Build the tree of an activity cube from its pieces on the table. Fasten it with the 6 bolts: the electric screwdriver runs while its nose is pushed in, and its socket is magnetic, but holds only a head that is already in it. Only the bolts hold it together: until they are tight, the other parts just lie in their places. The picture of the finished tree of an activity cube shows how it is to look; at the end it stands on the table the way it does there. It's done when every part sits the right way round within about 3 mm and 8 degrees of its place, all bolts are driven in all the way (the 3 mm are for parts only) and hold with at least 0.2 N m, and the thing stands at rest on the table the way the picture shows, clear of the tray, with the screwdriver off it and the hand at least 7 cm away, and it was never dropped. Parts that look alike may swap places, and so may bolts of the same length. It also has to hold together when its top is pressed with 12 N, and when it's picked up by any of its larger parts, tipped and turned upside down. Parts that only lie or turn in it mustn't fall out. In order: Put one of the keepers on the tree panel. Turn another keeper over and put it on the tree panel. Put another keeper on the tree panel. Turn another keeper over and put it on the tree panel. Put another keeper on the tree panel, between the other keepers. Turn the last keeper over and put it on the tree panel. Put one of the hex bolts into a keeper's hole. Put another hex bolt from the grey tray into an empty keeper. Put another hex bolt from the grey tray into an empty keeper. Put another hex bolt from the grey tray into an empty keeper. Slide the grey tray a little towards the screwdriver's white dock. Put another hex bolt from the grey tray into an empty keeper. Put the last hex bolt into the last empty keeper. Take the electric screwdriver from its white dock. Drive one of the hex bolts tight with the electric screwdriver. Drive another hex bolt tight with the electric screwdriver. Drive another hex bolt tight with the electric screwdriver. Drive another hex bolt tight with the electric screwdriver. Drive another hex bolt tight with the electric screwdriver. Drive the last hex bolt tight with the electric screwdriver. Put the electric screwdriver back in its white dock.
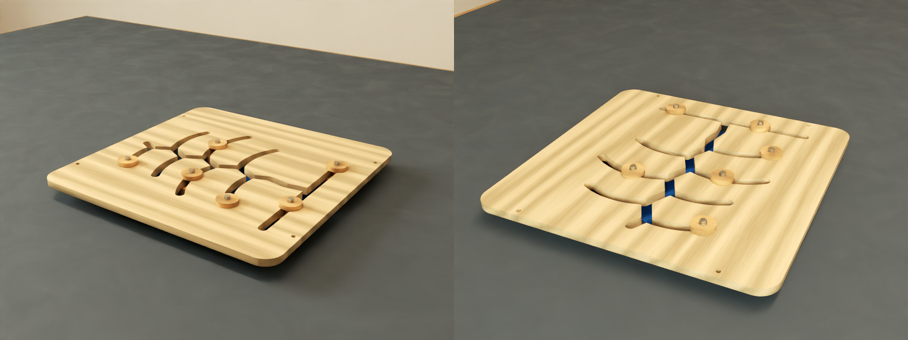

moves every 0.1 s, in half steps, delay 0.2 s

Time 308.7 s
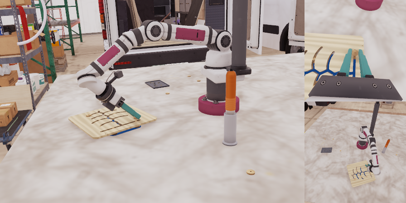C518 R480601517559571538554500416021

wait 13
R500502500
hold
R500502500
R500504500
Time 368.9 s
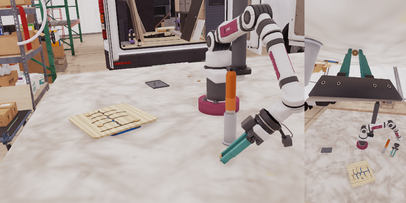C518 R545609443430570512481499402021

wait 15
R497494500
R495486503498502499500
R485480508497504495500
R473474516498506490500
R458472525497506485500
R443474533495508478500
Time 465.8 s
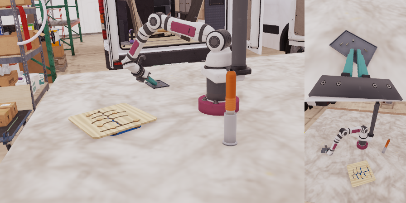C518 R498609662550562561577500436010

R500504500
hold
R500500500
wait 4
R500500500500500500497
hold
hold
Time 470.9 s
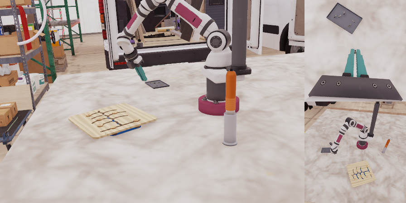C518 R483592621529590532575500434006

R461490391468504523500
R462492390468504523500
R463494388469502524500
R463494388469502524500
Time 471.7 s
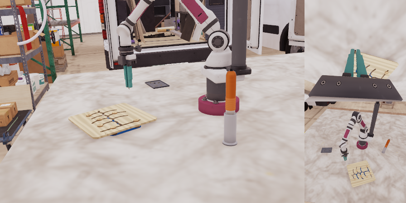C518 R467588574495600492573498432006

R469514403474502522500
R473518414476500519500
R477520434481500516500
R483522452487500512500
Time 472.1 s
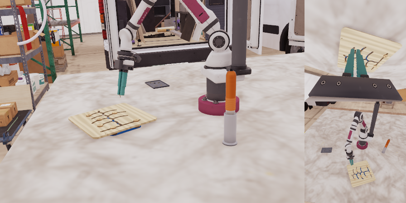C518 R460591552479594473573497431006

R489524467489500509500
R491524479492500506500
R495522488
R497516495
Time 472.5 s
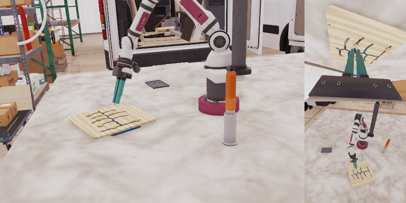C518 R457596543472589465573496432006

R498508499499500502500
hold
hold
hold
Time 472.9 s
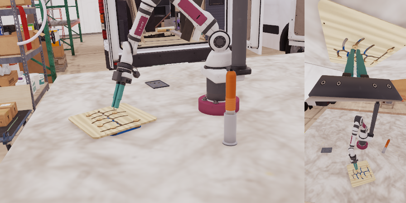C518 R456599542471589464573496432006

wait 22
R500504500
R500506500
R500506500
R502506501
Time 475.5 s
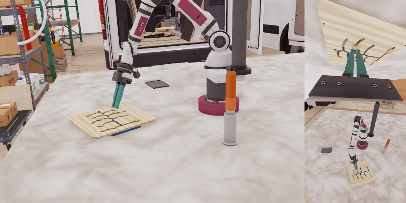C518 R456600542471588464573496432006

R502506501
R500506500
R500506500
R500506500
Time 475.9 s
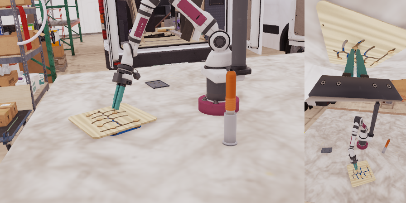C518 R456601542471588464573496432006

R500504500
R500504500
R500504500
R500504500
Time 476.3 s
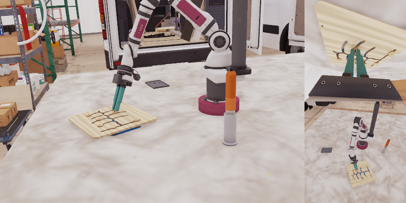C518 R456602542471588464573496432006

R500506500
R500506500
R499504502
R500500500
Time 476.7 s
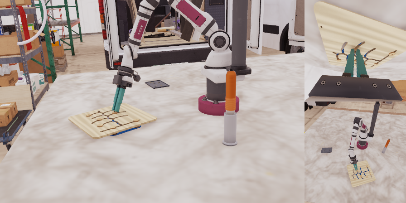C518 R456603542471588464573496432006

hold
hold
hold
hold
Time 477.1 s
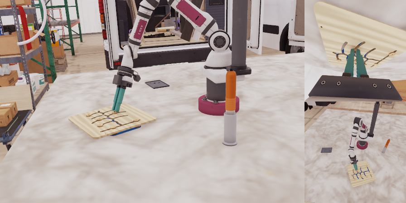C518 R456603542471588464573496432006

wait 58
R500500500500500500507
hold
hold
hold
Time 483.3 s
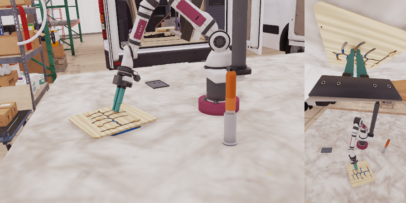C518 R456603542471588464573496432012

hold
R502494501
R503486503
R505480512503498497500
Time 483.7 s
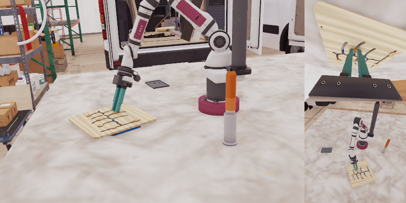C518 R456602542471588464573496432013

R509476523505496494500
R518476541511492491500
R523476559516490487506
R529478577520486483500
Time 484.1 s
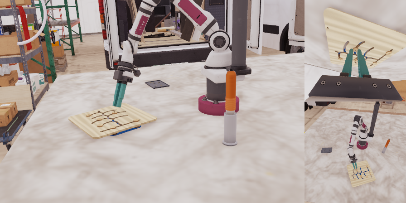C518 R459598547475591467575496434013

R536482591524484481500
R541486597527482481500
R541492597530482480500
R539494596531482482500
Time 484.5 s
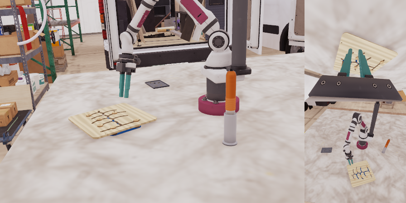C518 R467593565490597480582496442019

R539496593530482483500
R541498594530482483500
R541500594531482485500
R541502594533482486500
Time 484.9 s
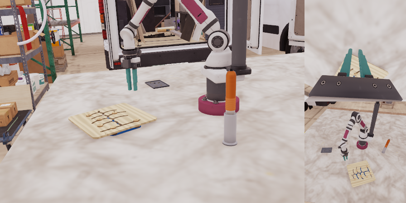C518 R475592586503600500588497453019

R541504597533480486500
R541506597534480487500
R541508594533482489500
R540510592533482491500
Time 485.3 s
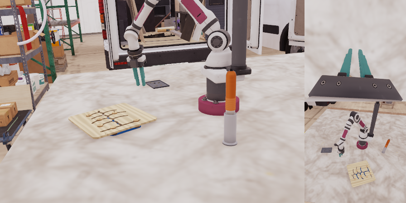C518 R484593607511596524594498465019

R540510592533480491500
R540510592533480491500
R540512589535482493500
R537514586534482494500
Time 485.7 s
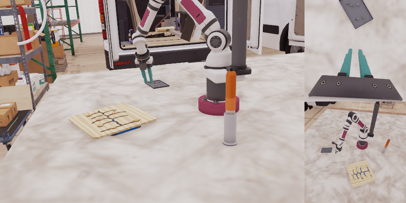C518 R493595627512588547598499478019

R534516584532482496500
R532516577528484498500
R531518565525486498500
R526520556523488498500
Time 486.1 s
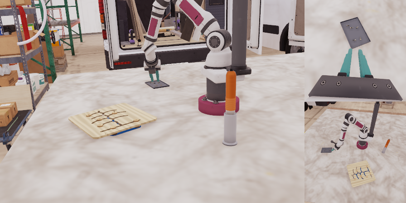C518 R501599645507575566600499490019

R521522549518490500500
R516520540516492500500
R514520530513492500500
R509518518
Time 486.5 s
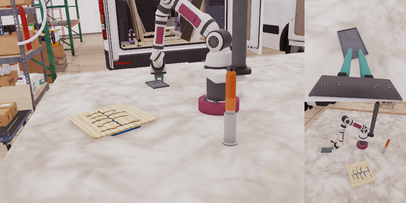C518 R505603656502565576600500498019

R505514507504498501500
R503508503
R502504501
hold
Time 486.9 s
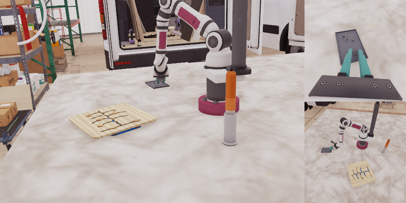C518 R507606659500562579600500500019

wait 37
R500500500500500500494
hold
hold
R500502500
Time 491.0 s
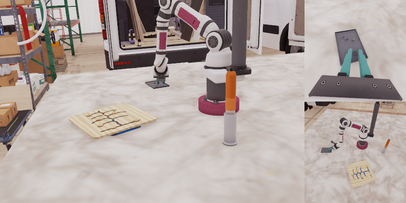C518 R507606659500562579600500500013

R500504500
R500504500
R500504500
hold
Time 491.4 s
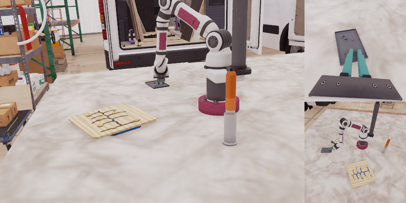C518 R507607659500562579600500500013

R500502500
R500504500
R500504500
hold
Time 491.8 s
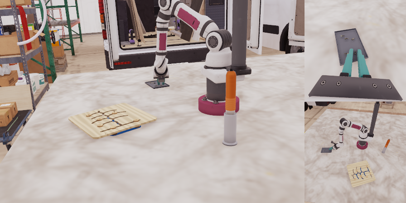C518 R507607659500562579600500500013

R502502501
R502504501
R500504500
hold
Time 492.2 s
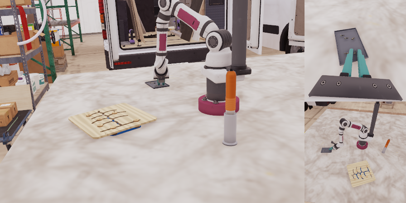C518 R507608659500562579600500500013

R500502500
R500504500
hold
R500500500
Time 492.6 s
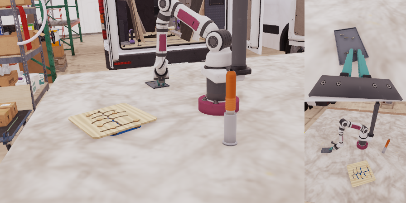C518 R507609659500562579600500500013

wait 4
R500500500500500500496
hold
R500500500500500500496
R500500500500500500497
R500500500500500500497
hold
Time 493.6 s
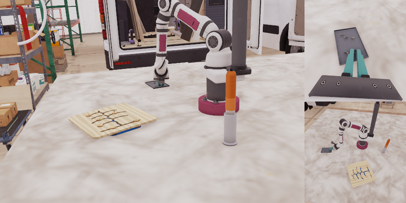C518 R507609659500562579600500500008

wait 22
R500498500
R498492499
R497486495
R490476484496500502500
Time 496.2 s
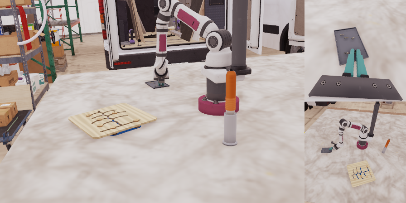C518 R507608659500562579600500500006

R480470470490502502500
R471468457484502500500
R463468445480502499500
R456470431476502501500
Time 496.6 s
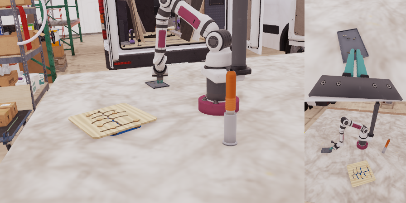C518 R504603654500565576600501499006

R449474421473500501500
R448478419472500500500
R449482421472500500500
R448484419472500502500
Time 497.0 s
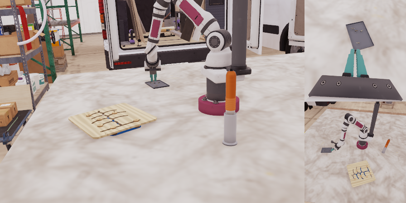C518 R494596639500577563600501498006

R445484417470502501500
R444486414469502500500
R443490413467500501500
R440492413469500503500
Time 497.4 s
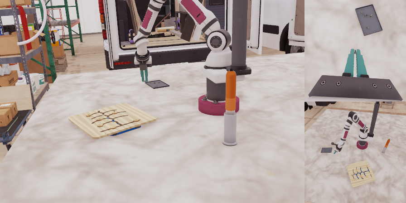C518 R483592621501589546600500497006

R439492412467502501500
R440492410467502501500
R443492410467500501500
R443494410466500503500
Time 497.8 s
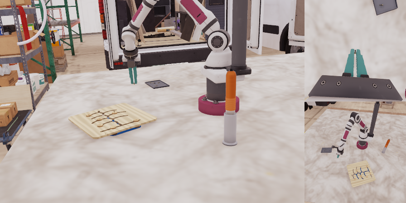C518 R470590602501597526600500495006

R441494409466500503500
R441496409466500503500
R443500410466502503500
R441502409466502503500
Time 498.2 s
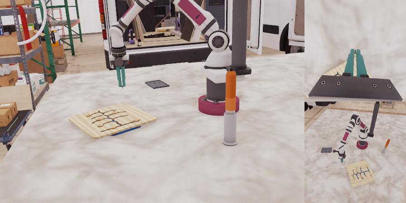C518 R458589583500600503600500495006

R440504410469502503500
R443510410469502503500
R445514410468502504500
R449516418471502504500
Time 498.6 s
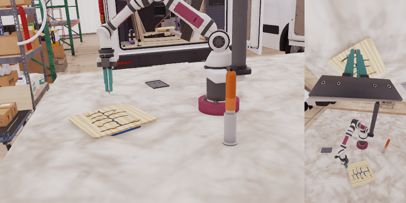C518 R445589564499598481600500493006

R454520427473500504500
R461522438476500503500
R469522450482502503500
R477524465487502502500
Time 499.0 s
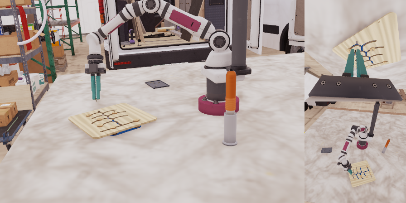C518 R435593547498592462600499493006

R484524476490502502500
R490520487
R497514495
R498508499499500502500
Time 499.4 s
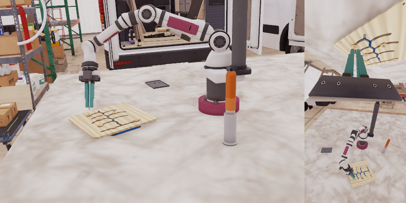C518 R430597540497589454600500492006

hold
hold
hold
hold
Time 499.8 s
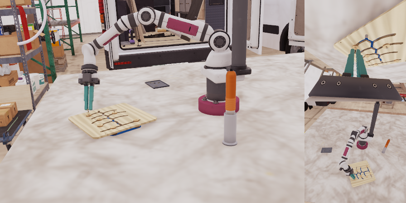C518 R430599539496588454600500492006

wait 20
R500502500
R500504500
R500506500
R500508500
R500508500
R500506500
